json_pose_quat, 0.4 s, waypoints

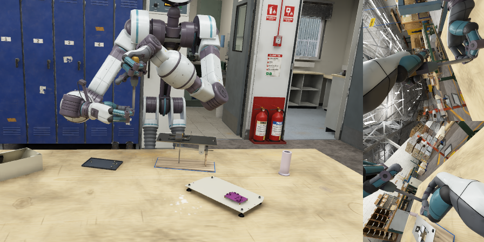R 738 -242 257, -16 99 -2, 98 16 -14, 0, tips 23 49 133, 28 65 135, 9 55 86. L 801 -218 402, 86 32 -41, -40 91 -13, 0, tips 83 -119 98, 31 -44 93, 8 -42 74. Base. Camera 1966 -312 532, -95 20 -24, 19 98 6
{"right": {"position": [0.738, -0.242, 0.257], "rotation": [0.565, -0.500, -0.510, -0.414], "gripper": 0.000, "thumb": [0.023, 0.049, 0.133], "index": [0.028, 0.065, 0.135], "middle": [0.009, 0.055, 0.086]}, "left": {"position": [0.801, -0.218, 0.402], "rotation": [0.542, -0.205, 0.813, 0.060], "gripper": 0.000, "thumb": [0.083, -0.119, 0.098], "index": [0.031, -0.044, 0.093], "middle": [0.008, -0.042, 0.074]}, "base": [0.000, 0.000, 0.000]}

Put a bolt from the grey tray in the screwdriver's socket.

{"right": {"position": [0.735, -0.241, 0.257], "thumb": [0.025, 0.052, 0.132], "index": [0.029, 0.062, 0.133], "middle": [0.009, 0.055, 0.085]}, "left": {"rotation": [0.543, -0.205, 0.812, 0.060], "thumb": [0.083, -0.118, 0.098], "index": [0.032, -0.046, 0.086], "middle": [0.008, -0.046, 0.069]}}
